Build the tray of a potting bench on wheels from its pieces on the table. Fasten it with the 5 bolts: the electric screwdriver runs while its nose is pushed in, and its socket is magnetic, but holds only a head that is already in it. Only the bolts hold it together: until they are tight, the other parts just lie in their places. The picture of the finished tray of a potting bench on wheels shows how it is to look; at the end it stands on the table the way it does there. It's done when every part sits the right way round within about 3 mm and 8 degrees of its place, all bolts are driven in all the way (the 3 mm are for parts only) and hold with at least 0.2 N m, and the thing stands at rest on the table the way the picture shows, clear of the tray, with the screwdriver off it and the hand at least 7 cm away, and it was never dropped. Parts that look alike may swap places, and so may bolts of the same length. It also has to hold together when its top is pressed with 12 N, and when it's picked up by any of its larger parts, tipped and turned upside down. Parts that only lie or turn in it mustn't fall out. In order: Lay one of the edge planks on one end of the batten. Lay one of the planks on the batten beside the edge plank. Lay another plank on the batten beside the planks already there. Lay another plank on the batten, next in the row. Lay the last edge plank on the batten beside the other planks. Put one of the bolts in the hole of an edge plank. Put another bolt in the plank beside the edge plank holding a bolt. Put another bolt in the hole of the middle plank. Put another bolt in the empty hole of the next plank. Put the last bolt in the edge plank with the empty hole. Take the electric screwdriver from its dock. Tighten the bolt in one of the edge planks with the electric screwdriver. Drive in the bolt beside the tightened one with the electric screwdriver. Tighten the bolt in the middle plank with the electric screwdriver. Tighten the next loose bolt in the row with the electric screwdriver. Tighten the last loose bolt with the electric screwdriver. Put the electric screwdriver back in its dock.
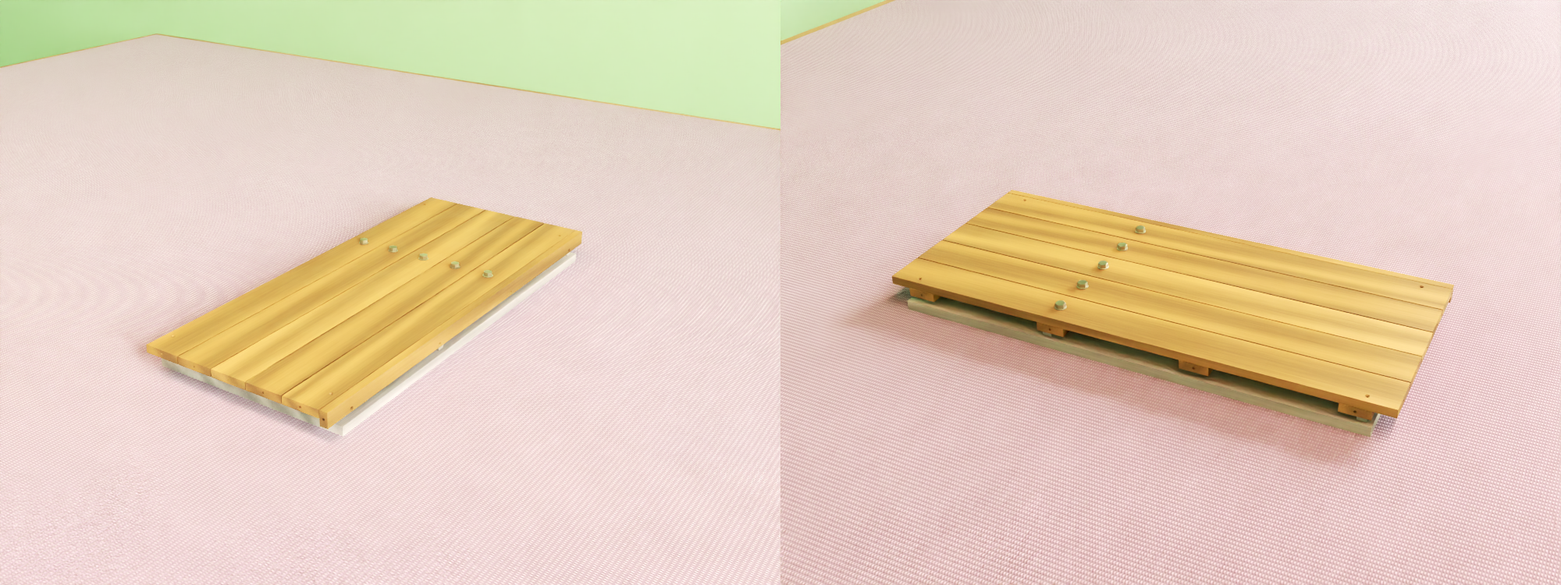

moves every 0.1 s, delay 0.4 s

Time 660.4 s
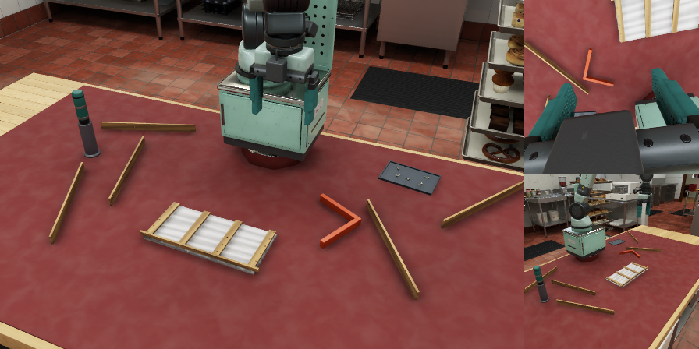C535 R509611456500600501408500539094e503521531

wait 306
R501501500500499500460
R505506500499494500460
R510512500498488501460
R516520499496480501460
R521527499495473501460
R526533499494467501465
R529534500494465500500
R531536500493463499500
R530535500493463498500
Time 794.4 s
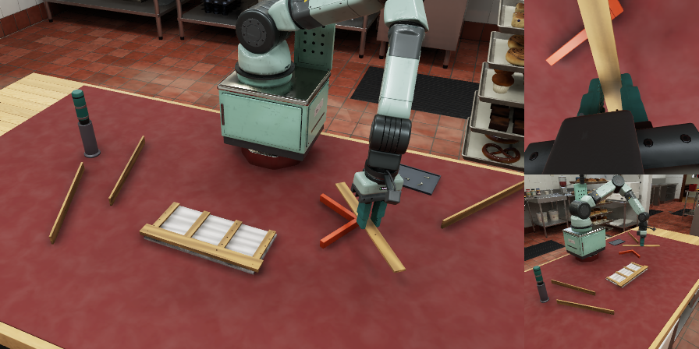C535 R552682461493600497595507531024e568565519

R447499487500485500500
R445500488500484500500
R445500491500484500500
R445500494500485500500
R444499497500485500500e456495482
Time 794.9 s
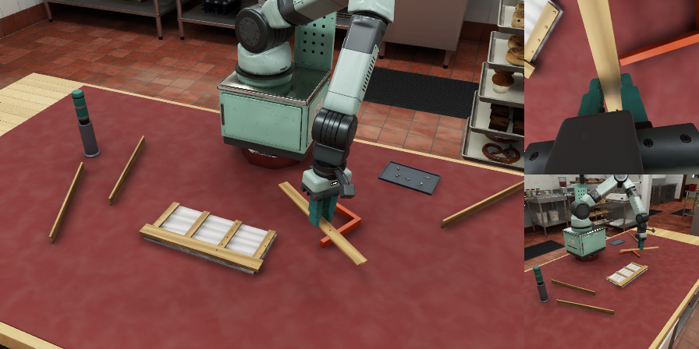C535 R525679457494600496584507553024e550557506

R444500499500484500500
R445501503500484500500
R445502506500484501500
R449505512500485500500
R451509517500485500500
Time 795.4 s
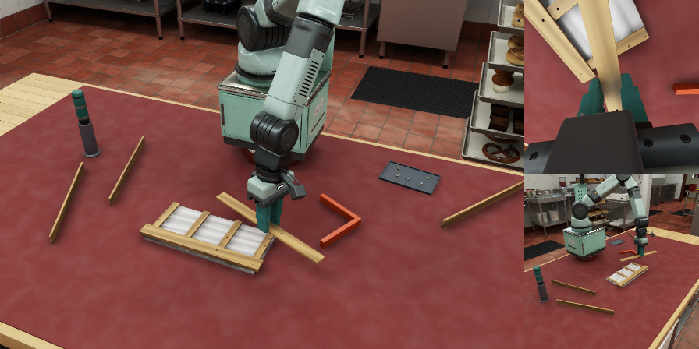C535 R496679454496600495566507575024e526554495

R463516517500488500500
R473525513500492500500
R485526508500495500500
R493522503
R498513500
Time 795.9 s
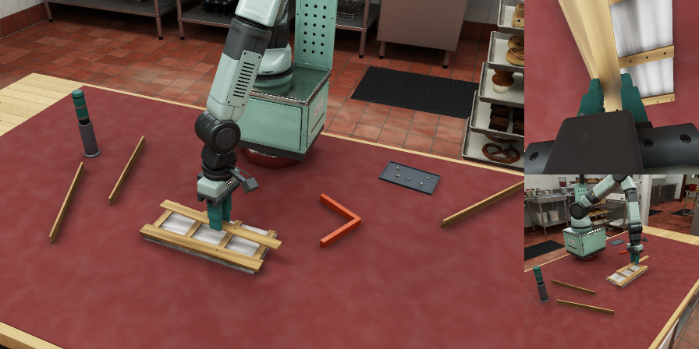C535 R470685461497600493543507590024e499552491

hold
hold
hold
hold
hold
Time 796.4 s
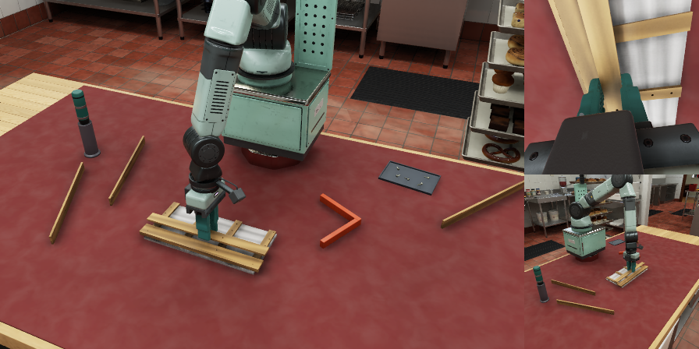C535 R467693463498600493540507591024e489558488

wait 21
R500501501
R499503502
R499505502
R500505501499500501500
R500504500
R499503500500500500500
R499502500
R500502500
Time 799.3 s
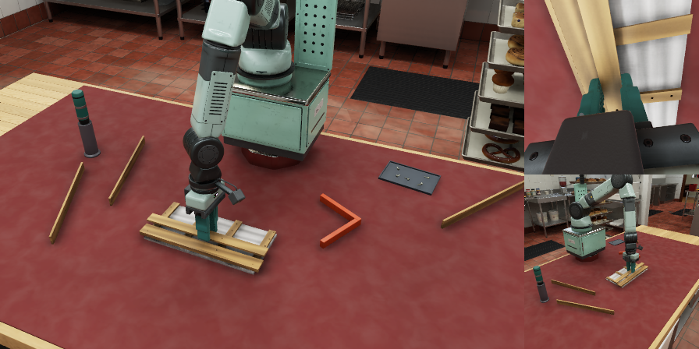C535 R467694463497600493540507591024e487559488

hold
R500501499
hold
R499500499
R499500499
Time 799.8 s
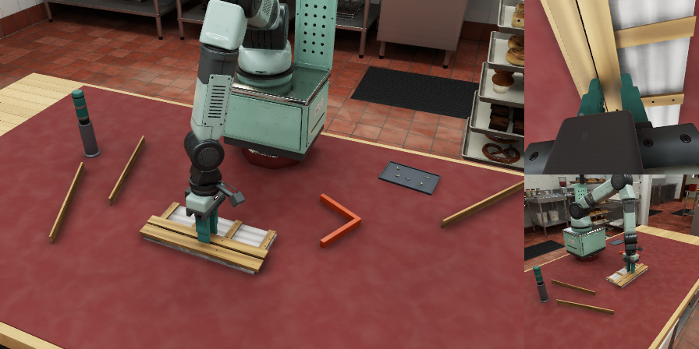C535 R467696463497600493540508591024e487560488

hold
hold
hold
hold
hold
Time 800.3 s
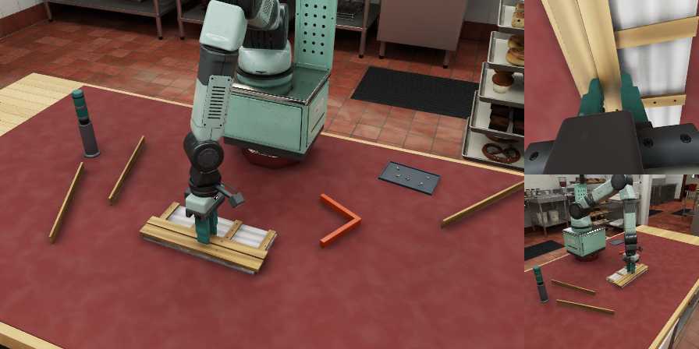C535 R466696463497600493540508591024e487560487

hold
R500500500500500500507
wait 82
R499494501
R498484502500501500487
R490475506500505500500e503480512
R479473514500510500500
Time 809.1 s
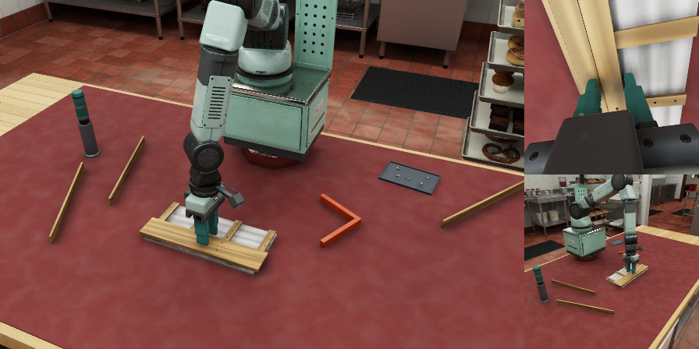C535 R466696463497600493540508591031e487560487

R469475521500514500500
R462481527500517500500
R460488529500519500500
R456492531500520500500
R458496531501519500500
